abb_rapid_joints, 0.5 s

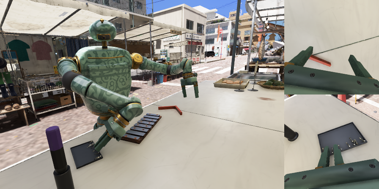R joints 95 10 -112 59 125 -140 24, 577 -245 35, -12 -76 -64, -99 16 0, 13. L joints 49 67 -29 109 107 -114 -35, 504 412 103, 21 0 -98, 96 -18 20, 105. Torso joints 224. Base. Camera 1112 -370 374, -81 53 -25, 56 83 -5
T_ROB_R: MoveAbsJ [95.1,10.1,-112.4,59.4,124.9,-140.4,24.1], vmax, fine, tool0;
T_ROB_R: g_MoveTo 13.1;
T_ROB_L: MoveAbsJ [48.6,67.2,-29.0,108.6,106.6,-113.7,-34.5], vmax, fine, tool0;
T_ROB_L: g_MoveTo 104.5;
Set_torso [224.1];
Set_base [0.0,0.0,0.0];

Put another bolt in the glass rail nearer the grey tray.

T_ROB_R: MoveAbsJ [94.3,9.1,-112.2,56.5,124.8,-140.2,23.8], vmax, fine, tool0;
T_ROB_L: MoveAbsJ [48.6,67.2,-29.0,108.6,106.6,-113.7,-34.6], vmax, fine, tool0;
